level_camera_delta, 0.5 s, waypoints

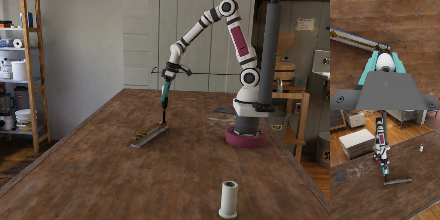R 3 314 1438, -25 97 6, 22 -1 98, 30. Camera 470, 1 25 97, 100 -2 0

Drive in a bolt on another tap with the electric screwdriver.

R500492499500500500490
